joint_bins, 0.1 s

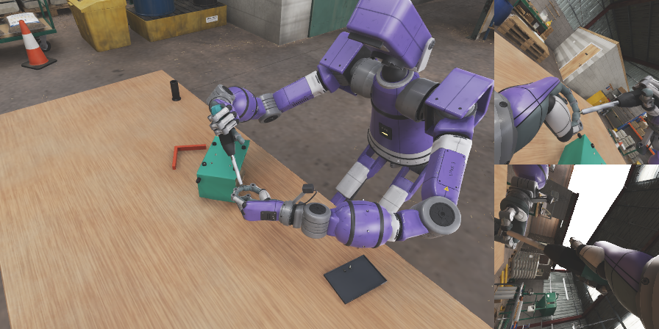R joints 78 33 -19 90 110 -41 -114, 676 -130 368, 92 39 -9, -31 83 46, 0, tips 65 96 78, 21 33 79, 5 30 72, -11 24 54. L joints 89 29 -65 78 138 -17 10, 639 -59 219, -11 -99 -5, -99 11 0, 0, tips 18 -39 106, 20 -51 108, 7 -45 63, -10 -43 56. Torso joints 362. Base. Camera 1009 461 845, -46 -61 -65, -79 61 0

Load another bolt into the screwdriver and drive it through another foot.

128 128 128 128 128 128 128 0 128 128 128 128 128 128 128 128 128 128 128 128 128 128 128 128 128 128 128 0 128 128 128 128 128 128 128 128 128 128 128 128 128 128 128 128
